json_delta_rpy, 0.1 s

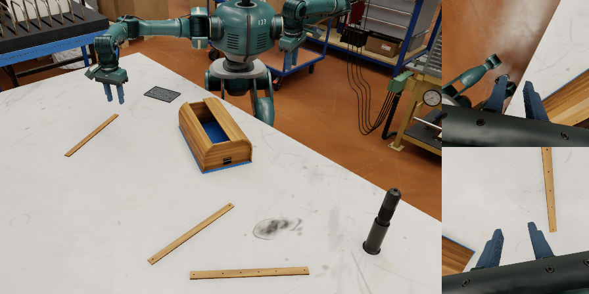R 470 -539 916, 0 2 -100, -44 -90 -2, 40. L 469 111 1039, -11 11 -99, 72 -68 -16, 27. Base. Camera 1679 -259 1586, -80 8 -60, 9 100 1

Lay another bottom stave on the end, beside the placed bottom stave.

{"right": {"position": {"x": -0.5, "y": -19.3, "z": -13.5}, "rotation": {"roll": -0.2, "pitch": 0.0, "yaw": -0.3}}}
